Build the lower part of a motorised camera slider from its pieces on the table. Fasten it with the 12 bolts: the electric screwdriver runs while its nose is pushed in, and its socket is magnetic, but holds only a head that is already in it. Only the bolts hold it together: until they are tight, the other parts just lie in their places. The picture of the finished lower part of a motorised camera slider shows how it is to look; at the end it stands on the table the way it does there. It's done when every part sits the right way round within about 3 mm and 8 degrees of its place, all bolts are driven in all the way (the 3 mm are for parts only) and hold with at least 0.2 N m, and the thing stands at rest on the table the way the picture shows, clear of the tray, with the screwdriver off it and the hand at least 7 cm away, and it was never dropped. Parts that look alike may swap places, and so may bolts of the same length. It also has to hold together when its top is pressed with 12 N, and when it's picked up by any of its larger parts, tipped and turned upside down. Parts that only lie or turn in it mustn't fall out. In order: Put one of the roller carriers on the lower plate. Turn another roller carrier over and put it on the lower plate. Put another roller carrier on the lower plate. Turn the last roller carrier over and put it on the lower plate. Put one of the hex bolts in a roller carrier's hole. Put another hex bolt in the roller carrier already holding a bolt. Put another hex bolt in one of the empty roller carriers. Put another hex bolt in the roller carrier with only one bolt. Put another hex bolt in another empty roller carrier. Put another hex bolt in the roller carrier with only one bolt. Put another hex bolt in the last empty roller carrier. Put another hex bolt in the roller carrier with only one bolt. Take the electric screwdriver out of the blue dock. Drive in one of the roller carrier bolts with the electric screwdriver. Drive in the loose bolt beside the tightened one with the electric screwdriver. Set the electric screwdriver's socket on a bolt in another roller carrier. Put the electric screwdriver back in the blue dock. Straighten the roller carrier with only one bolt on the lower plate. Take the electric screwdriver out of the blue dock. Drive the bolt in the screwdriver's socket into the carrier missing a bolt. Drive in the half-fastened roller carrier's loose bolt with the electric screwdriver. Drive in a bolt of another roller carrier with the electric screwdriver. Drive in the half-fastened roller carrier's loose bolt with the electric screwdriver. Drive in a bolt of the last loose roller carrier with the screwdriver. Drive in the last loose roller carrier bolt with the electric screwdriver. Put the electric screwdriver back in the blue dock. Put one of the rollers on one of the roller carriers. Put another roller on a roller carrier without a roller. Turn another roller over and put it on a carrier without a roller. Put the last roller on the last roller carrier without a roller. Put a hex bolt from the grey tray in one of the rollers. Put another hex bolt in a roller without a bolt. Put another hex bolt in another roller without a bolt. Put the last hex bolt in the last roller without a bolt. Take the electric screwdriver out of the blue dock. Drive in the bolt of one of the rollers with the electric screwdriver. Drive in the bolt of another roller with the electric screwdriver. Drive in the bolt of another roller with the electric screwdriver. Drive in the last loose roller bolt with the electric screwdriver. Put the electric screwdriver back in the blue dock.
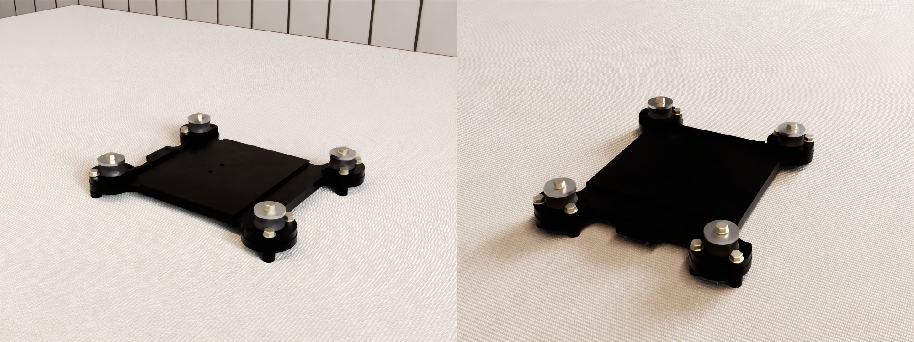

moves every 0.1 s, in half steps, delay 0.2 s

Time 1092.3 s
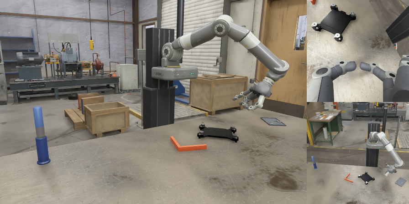C513 R639581566445584499487493599008t500484658i530622659m500515660r470625657e598465585

R594514525504508468500
R592522522503508469500
R590526523502506472500
R590532526504506471500
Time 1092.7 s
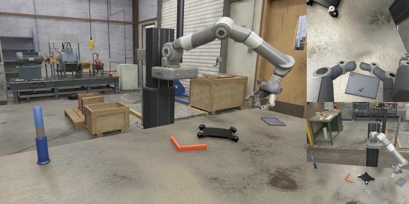C513 R660582572465594504491493599008t500484658i530622659m500515660r470625657e599469584

R587538523501506470500
R579538519501506473500
R571534519501506476500
R550526516502504480500
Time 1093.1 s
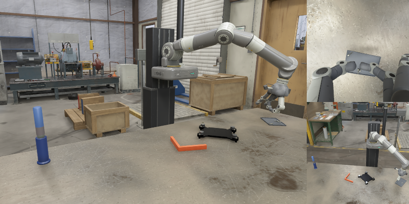C513 R681589577485599507495492600008t500484658i530622659m500515660r470625657e603476585

R528516508500502487500
R511508501
R504504502500500497500
R500502500
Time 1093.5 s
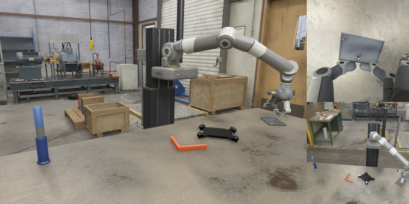C513 R693594580498600507497493600008t500484658i530622659m500515660r470625657e606482586

hold
hold
hold
hold
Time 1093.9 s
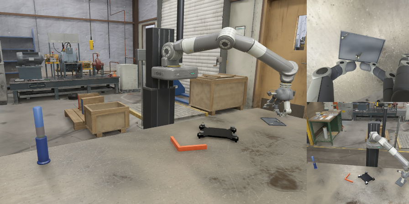C513 R693595580499600508497492600008t500484658i530622659m500515660r470625657e606482586

hold
hold
hold
hold
R500500500
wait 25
R500500500500502500500t500501500i500503497m500499500
R497504503500508500500t500502499i500501499m500496498r500498502
R495508504500516500500t500504498i500497502m500493497r500494505
R493508504499520498500t500504498i500493505m500493497r500493506
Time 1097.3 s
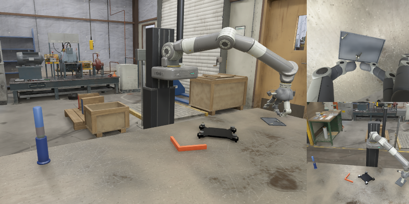C513 R693595581499600508500492600006t500484658i530621660m500514660r470624657e606482586

R493508504500522500500t500500501i500505496m500501501r500502498e489498491
R494506505500522500500i500507495m500504502
R495508504500522500500t500498501i500508493
R495508507502520499500i500505495
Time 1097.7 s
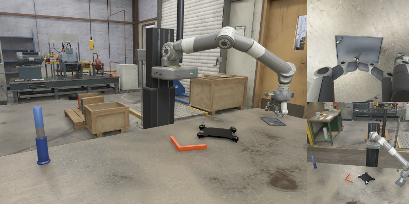C513 R692597581501600507514493599000t500486657i530616665m500510659r470621660e605481585

R494508505502520499500i500504496
R493508504500522500500
R494508505500522500500
R495508507500520500500
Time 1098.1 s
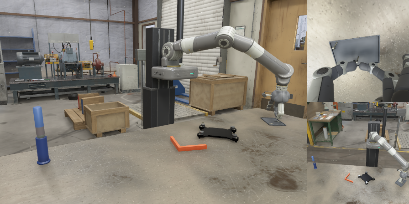C513 R691599582502600507533492594005t500485658i530624657m500513660r470625657e604480584

R495508504500520500500
R494508505500518500500
R495506504500514500500
hold
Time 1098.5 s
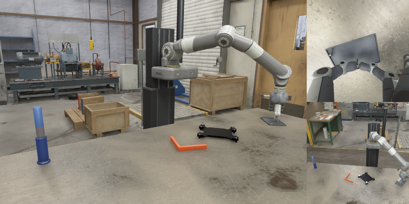C513 R690601584503600507546492589005t500485658i530624657m500513660r470625657e603480584

hold
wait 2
R498502501
R498508501
R499514498
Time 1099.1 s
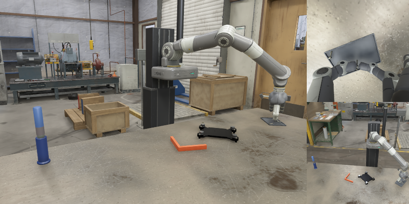C513 R689601584504600507550492587005t500485658i530624657m500513660r470625657e603479584

R500516500
R500516500
hold
hold
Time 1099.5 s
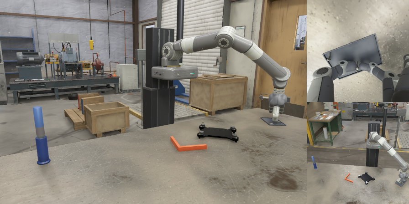C513 R689604584503600507550492587005t500485658i530624657m500513660r470625657e604481584

R500500500t500504500m500496500
Rt500505500m500495500
hold
Rt500501500m500499500
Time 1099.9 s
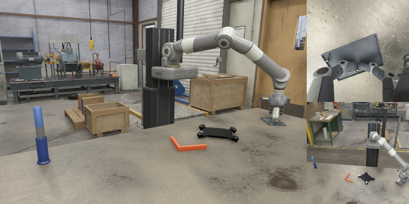C513 R689605584503600507550492587002t500486658i530624657m500511660r470625657e604482584

Ri500498502m500498499r500497502
Rt500500499i500496503r500494505
Ri500495504r500493506
Ri500495504m500498499
Ri500497503r500495504
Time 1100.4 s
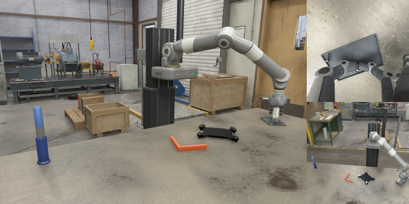C513 R689605584503600507550492587000t500488658i530623658m500509660r470622659e604482584

Rt500501500i500497503
Ri500496503
hold
hold
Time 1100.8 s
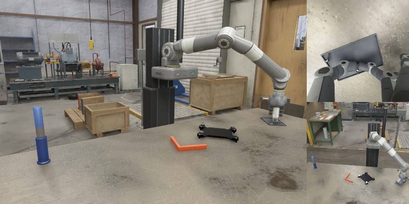C513 R689605584503600507550492587000t500488657i530618662m500509660r470616664e604482584

Ri500499501
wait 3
R501500507
R503500513
R504500515
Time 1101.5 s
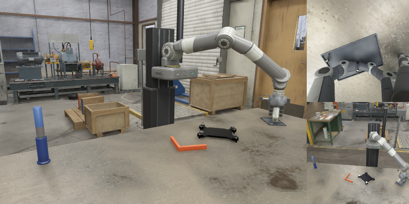C513 R689605584504600507550492587000t500488658i530614665m500509660r470615665e604482584

R503500513
R503498513
R503498513
hold
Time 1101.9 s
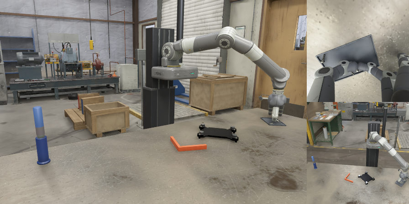C513 R690605588503600507550492587000t500488658i530614665m500508660r470615665e605481585

R500500503
hold
hold
hold
